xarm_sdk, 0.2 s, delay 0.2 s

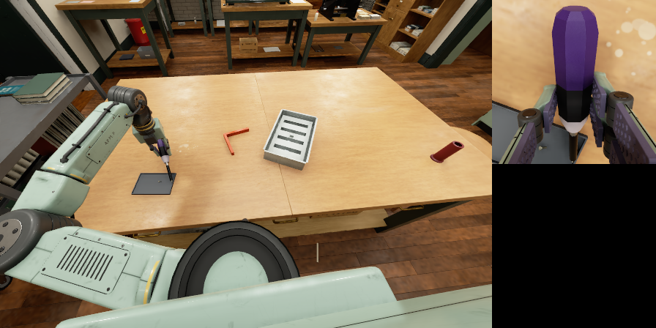R 711 268 829, 10 3 -99, 25 -97 -1, 30. Base. Head -8 54. Camera 229 -10 1341, 58 -8 -81, -14 -99 0
arm.set_servo_cartesian([710.6, 267.6, 829.3, -179.7, -6.1, 14.5])
arm.set_gripper_position(214)
base.move(0.0, 0.0, 0.0)
head.move(-7.9, 53.9)

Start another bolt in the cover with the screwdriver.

arm.set_servo_cartesian([687.3, 270.2, 827.1, -180.2, -6.5, 14.5])
arm.set_gripper_position(0)
